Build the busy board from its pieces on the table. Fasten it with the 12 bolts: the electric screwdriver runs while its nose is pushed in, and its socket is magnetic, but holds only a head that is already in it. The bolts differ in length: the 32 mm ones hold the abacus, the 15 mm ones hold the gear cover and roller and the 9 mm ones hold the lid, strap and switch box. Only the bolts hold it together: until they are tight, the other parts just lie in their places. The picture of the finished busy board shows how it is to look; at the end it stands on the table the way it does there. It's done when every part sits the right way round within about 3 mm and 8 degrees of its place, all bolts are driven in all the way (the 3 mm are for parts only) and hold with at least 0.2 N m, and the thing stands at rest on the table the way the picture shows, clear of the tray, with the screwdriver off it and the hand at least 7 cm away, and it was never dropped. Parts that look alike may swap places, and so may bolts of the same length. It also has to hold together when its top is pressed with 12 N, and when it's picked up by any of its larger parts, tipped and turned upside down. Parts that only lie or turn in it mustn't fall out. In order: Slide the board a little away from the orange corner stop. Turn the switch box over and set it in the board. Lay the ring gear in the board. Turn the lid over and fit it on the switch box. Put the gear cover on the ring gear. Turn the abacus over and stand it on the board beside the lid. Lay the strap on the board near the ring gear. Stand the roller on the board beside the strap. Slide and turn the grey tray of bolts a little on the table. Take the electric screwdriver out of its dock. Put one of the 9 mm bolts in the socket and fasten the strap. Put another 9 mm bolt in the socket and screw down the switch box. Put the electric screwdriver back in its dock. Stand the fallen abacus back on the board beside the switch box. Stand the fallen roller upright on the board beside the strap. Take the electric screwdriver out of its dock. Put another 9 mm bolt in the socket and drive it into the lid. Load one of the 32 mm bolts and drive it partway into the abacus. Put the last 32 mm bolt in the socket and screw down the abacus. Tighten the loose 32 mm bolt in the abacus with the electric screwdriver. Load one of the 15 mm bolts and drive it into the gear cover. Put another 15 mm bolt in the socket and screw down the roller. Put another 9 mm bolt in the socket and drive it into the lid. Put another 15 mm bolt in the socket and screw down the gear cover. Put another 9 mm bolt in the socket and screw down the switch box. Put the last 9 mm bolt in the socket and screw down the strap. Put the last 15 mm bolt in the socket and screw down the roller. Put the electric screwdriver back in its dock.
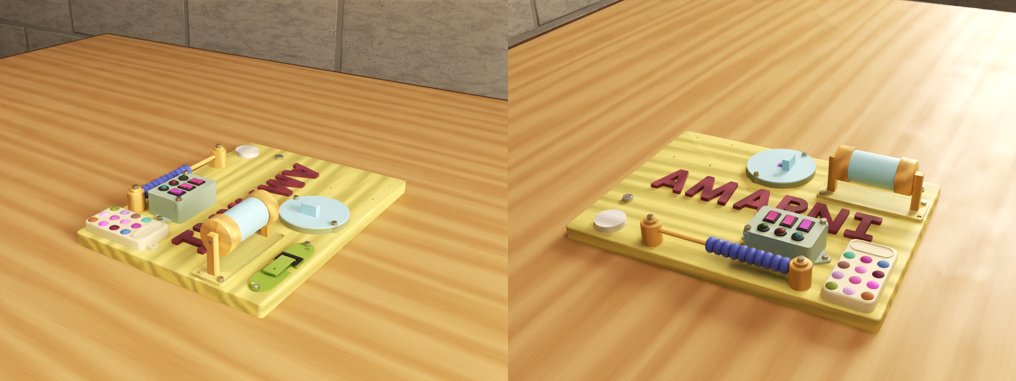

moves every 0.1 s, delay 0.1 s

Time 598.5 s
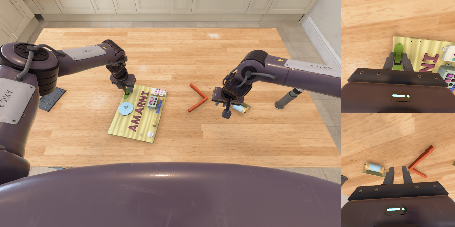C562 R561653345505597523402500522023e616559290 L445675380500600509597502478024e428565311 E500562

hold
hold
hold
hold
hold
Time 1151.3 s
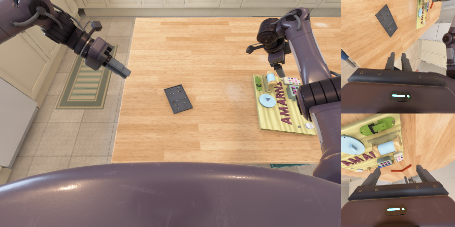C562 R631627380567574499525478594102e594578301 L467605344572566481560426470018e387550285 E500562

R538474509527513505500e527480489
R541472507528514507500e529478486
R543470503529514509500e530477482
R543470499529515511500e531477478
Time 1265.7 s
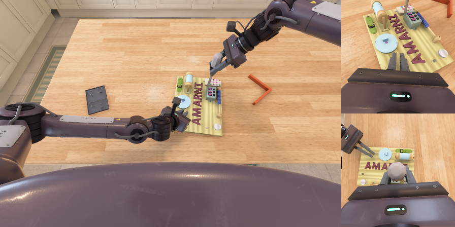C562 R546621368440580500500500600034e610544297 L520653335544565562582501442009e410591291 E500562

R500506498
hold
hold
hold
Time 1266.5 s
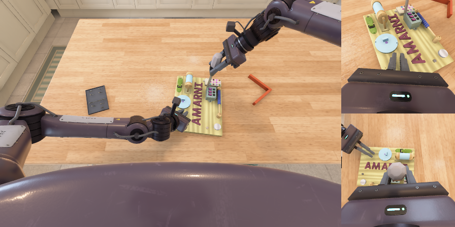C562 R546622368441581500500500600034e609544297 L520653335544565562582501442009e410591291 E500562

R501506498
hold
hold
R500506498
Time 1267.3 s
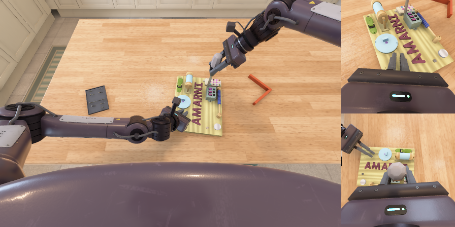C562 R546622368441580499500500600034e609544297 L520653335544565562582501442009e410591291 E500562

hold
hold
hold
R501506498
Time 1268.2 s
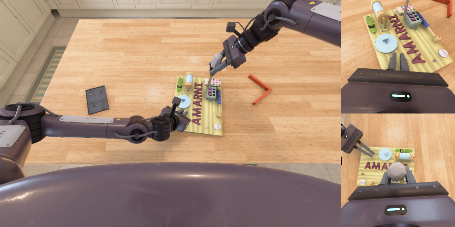C562 R546622368440580499500500600034e610544297 L520653335544565562582501442009e410591291 E500562

hold
hold
hold
hold
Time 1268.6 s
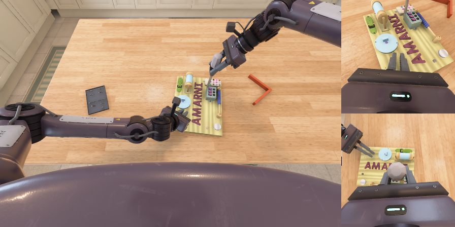C562 R546622368441580499500500600034e609544297 L520653335544565562582501442009e410591291 E500562

L500501499
R500505498 L500502500
R500504498 L499504500
R500502498 L499505500
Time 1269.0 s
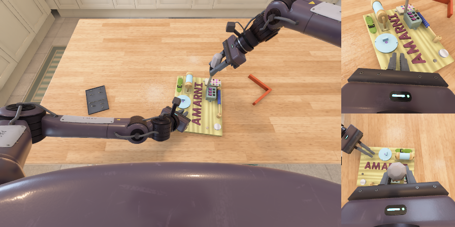C562 R546622368441580499500500600034e609544297 L520654335544565562582501442009e410591291 E500562

R500501498 L499504499
R499500499 L499503499
R499499499 L499503499
R499498499 L499503499
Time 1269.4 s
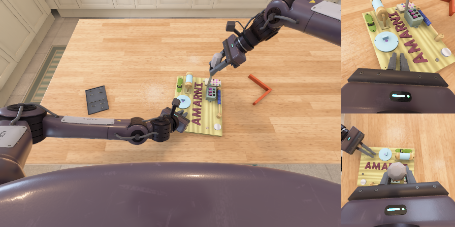C562 R546621368441581499500501600034e609544297 L519656335544565562582501442009e410591291 E500562

L499504499500500501500
R500499499
R500497499
R500495499
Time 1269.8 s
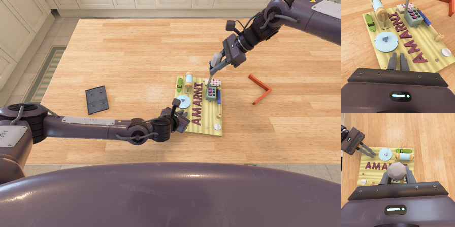C562 R546621368441581499500501600034e609544297 L519656335544564563582501442009e410592291 E500562

R500491499
R500486498
R500485498500500499500
R499490499
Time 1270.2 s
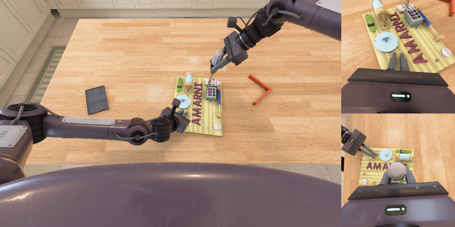C562 R546618368441581499500501600034e610543296 L519656335544564563582501442009e410591291 E500562

hold
R499497500
hold
hold
hold
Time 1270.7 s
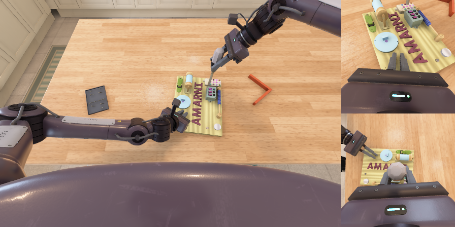C562 R546616368442581499500501600034e609542296 L519656335544564563582501442009e410592291 E500562

hold
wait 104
R499498499
R499495499 L498503499
R499492499 L499500499
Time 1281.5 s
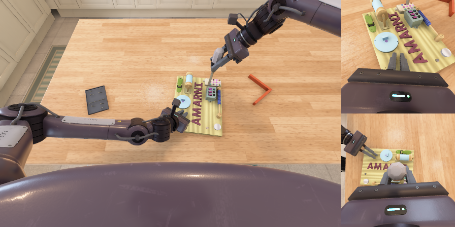C562 R546616368442581499500501600034e609542296 L519656335544564563582501442009e410591291 E500562

R499487498 L499496499
R499484497 L498491499
R497482497 L497485499
R493482498 L492483500499501502500
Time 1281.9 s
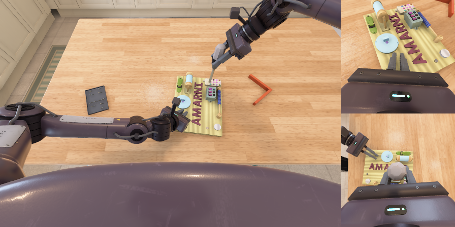C562 R546611367442581499500501600034e610540295 L519653335543565562582501442009e409591290 E500562

R487484498 L483485502498502504500
R481488498 L472491504497503506500
R475491498 L461497507495504509500
R471493497 L454502509494505510500
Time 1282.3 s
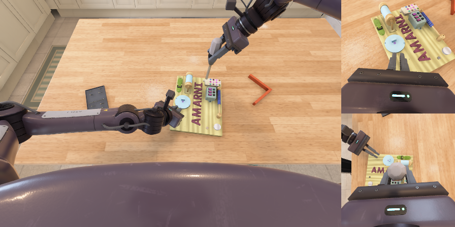C562 R540605367442581499500501600034e608538296 L510648337540570558579505439009e403587288 E500562

R471494497 L451504509493505510500
R471494497e488498509 L451504509493506511500
R470493496 L452504510492506511500
R470493495 L452504510492506511500
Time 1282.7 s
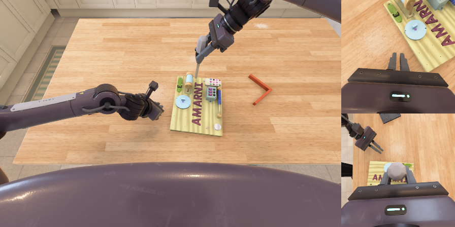C562 R527603366442581499500501600034e605537300 L489650341533582548572511432009e394579284 E500562

R471493496 L452504509492506510500
R472493497 L453504507493507510500
R472494497 L453504506492507510500
R472495497 L453503507492507509500
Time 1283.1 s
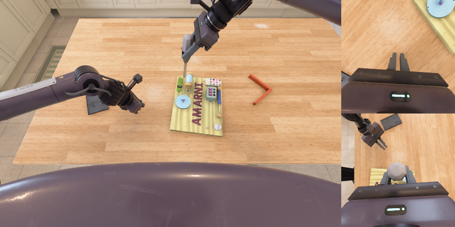C562 R514600365442581499500501600034e599537303 L468652345524591535563513424009e389572281 E500562

R473495497e483497509 L453502509492507509500
R473494497 L453503509492507509500
R473493497 L453503509492507509500
R474494496 L453503508491507509500
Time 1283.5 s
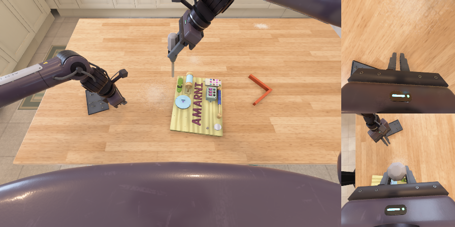C562 R502599364442581499500501600034e592536307 L448654349514597521553510416009e387568281 E500562

R476493497 L453502507491507508500
R480494498 L454501506491507508500
R487495498 L458501506492507507500
R493496498 L465501506494506506500
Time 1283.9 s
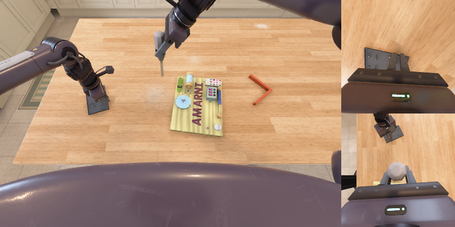C562 R492597364442581499500501600034e586536310 L427655352505600506543504410009e389565284 E500562

L476500504496504504500
L488499501497502503500
L496499500
hold
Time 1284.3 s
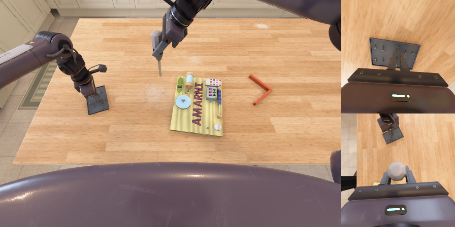C562 R490597363442581499500501600034e584536310 L418656354500600500538500407009e392564287 E500562

L500499499
hold
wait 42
L501500499
L502501499
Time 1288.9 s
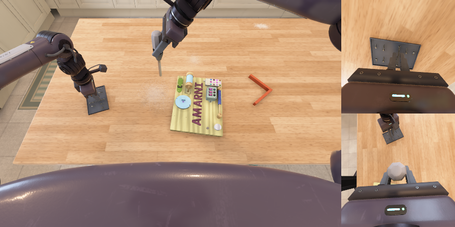C562 R490597363442581499500501600034e584536310 L418656354499600500538500407009e392564288 E500562

L503503499
L504505500
L505505500
L505505499
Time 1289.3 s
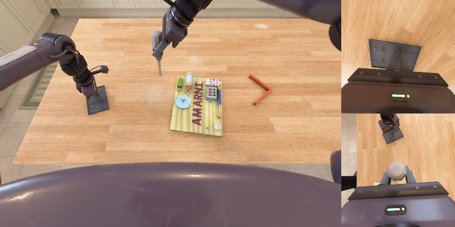C562 R490597363442581499500501600034e584536310 L419658354499600500538500407009e393565288 E500562

L504504499
L502503499
L501503499
L501502499500500500503
